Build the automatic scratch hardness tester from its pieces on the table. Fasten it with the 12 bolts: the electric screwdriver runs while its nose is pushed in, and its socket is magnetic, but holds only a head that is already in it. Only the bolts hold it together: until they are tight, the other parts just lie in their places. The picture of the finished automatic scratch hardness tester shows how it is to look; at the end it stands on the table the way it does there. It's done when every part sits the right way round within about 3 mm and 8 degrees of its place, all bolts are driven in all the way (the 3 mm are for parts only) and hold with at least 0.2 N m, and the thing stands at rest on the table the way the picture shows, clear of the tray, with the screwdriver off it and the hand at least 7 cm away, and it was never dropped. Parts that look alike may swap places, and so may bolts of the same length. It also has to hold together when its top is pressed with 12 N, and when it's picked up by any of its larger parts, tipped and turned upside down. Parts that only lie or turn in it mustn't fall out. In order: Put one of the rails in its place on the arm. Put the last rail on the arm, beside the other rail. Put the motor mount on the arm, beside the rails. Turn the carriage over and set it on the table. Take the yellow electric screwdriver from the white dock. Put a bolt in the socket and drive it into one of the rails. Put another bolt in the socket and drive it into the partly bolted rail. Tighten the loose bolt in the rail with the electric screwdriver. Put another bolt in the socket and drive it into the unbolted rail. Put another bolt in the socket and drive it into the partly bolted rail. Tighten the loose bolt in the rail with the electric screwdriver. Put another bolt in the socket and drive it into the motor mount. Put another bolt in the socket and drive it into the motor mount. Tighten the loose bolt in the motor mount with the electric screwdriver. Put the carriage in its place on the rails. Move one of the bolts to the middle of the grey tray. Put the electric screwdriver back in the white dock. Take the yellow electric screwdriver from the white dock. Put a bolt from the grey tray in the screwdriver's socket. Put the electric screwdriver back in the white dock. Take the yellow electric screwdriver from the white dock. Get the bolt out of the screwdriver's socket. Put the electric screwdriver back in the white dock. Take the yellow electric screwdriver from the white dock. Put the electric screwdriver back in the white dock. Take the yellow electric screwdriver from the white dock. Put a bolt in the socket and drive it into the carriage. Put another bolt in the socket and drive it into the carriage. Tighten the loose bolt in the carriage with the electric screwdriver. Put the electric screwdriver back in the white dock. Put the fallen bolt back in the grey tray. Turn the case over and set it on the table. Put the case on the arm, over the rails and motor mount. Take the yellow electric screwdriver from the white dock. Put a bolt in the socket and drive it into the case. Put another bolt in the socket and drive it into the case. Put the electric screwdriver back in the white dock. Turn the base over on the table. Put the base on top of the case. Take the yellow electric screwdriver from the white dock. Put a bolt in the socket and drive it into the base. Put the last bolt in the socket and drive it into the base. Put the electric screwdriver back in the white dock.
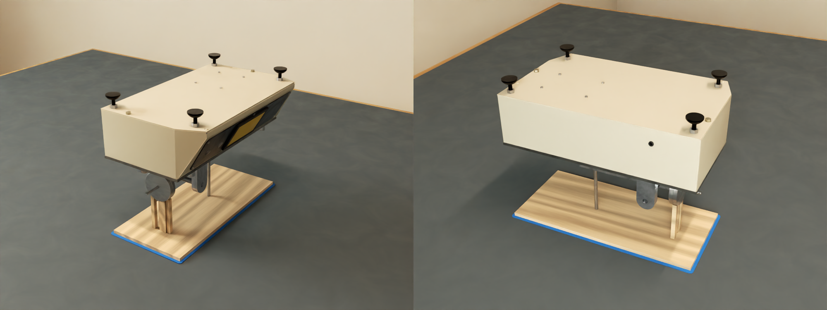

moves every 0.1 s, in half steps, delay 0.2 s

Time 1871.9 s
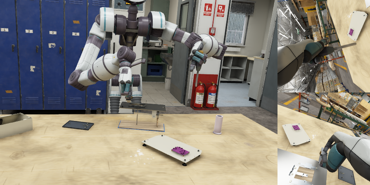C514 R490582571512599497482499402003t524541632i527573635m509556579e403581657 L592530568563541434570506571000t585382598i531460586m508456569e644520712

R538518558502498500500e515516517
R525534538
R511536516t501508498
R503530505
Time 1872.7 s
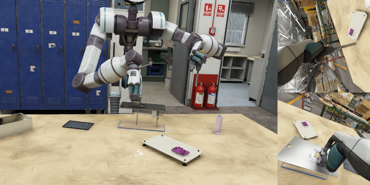C514 R500588586513599498483500401003t525541633i527573636m509556579e407587664 L592530568563541434570506571000t585382598i531460586m508456569e644520712

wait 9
Ri502490494
hold
hold
Rt500508497
hold
hold
hold
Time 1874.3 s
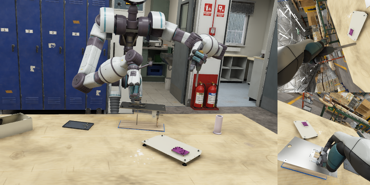C514 R500588586513599498483500401003t524541633i527572635m509556579e407587664 L592530568563541434570506571000t585382598i531460586m508456569e644520712

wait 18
Rt501507497
hold
hold
hold
hold
hold
hold
hold
hold
hold
hold
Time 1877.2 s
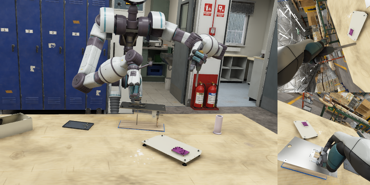C514 R500588586513599498483500401003t524541633i527572635m509556579e407587664 L592530568563541434570506571000t585382598i531460586m508456569e644520712

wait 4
R502500498506500499500
R507502497512502500500
R507504495516504501500
R509508496516506501500
R505510495512504500500
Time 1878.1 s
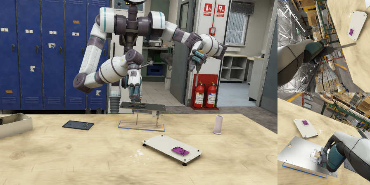C514 R500589586513599504482506402003t524541633i527572635m509556579e409587663 L592530568563541434570506571000t585382598i531460586m508456569e644520712

R502508498
R500506498
R500504498
R500506498
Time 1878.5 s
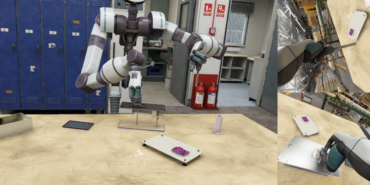C514 R501591585513599511480513403003t524541633i527572635m509556579e414586662 L592530568563541434570506571000t585382598i531460586m508456569e644520712

R500506498498498500500
R500508500496496499500
R499508504492494500500
R499508506486492499500
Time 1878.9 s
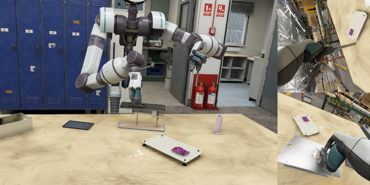C514 R502592585513599510481512403003t524541633i527572635m509556579e413587662 L592530568563541434570506571000t585382598i531460586m508456569e644520712

R497506506482490499500
R495506505484492501500
R495504505488494500500e471498511
R493506503
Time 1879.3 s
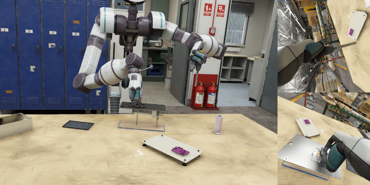C514 R501593585512599500487502401003t524541632i527572635m509556579e408588665 L592530568563541434570506571000t585382598i531460585m508456569e644520712

R491506502498502500500
R493506505500508500500t501508498
R495506505500512500500
R497506506500512500500 Lt498500500
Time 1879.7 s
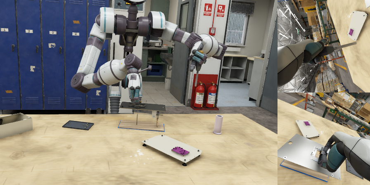C514 R500594585512599496488498401004t525540632i527572635m509556579e405587666 L592530568563541434570506571000t585382598i531460585m508456569e644520712

R499506506500508502500 Lt499500500
R499506504500504502500
Lt495498501
Rt500507498 Lt492496500
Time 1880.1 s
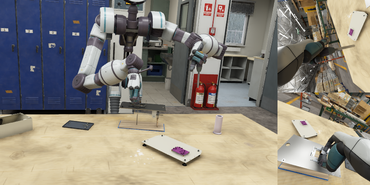C514 R500593586512599495481497402003t525541633i527573635m509556579e407588667 L592530568563541434570506571000t585383597i531459585m507457570e644520712

Lt491496500
hold
Lt492497500
Lt496498501i501499494m501497499
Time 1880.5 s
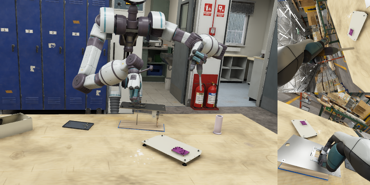C514 R500594586512599495480497402003t525541633i527573635m509556579e407588667 L592530568563541434570506571000t581381597i531459584m507453569e644520712

Lt497499501m500498499
Rt500508497i502490496 Lm500498499
Rt500506497i501494498 Lm500498499
Rt500501499i500499499 Lm500498499
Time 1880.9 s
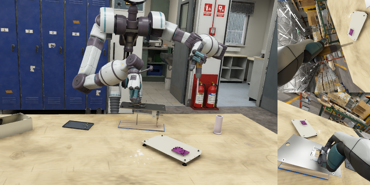C514 R500594586512599495480497402003t525541633i527572634m509556579e407589668 L592530568563541434570506571000t582381597i530459584m508450568e644520712

Rt500499500i499500500 Lt500500501i500500496m500498499
Ri500501500 Lt503502501m500498499
Rt500498500i500501500 Lm500498499
Ri500502500 Li501499497m500498500
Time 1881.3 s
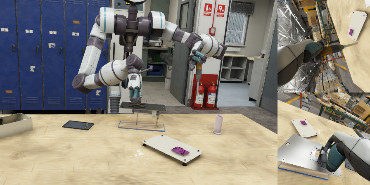C514 R500594586512599495480497402004t525540633i527573634m509556579e407589668 L592530568563541434570506571000t581381597i531458582m507448566e644520712

Rt500496500i499504500 Lm500498500
Ri499508500m500499505 Lm500498500
Rt499498500i498508501m500498509 Li500499497
Ri499506501m500498509 Lm500498499
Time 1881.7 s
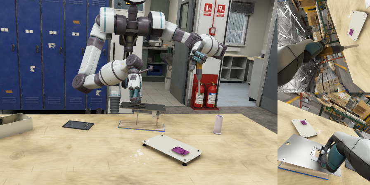C514 R500594586512599495480497402008t525537633i527575634m509556579e407589668 L592530568563541434570506571000t585383598i531458581m507446566e644520712

Ri500501501m500499508
Ri500499500m500500506
hold
Ri500499500 Lm500498499
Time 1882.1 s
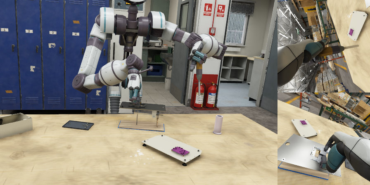C514 R500594586512599495480497402011t524536633i526582635m509554589e407589668 L592530568563541434570506571000t585383598i531457580m507445566e644520712

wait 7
R500496500
R498492500
R498482502
R496468501
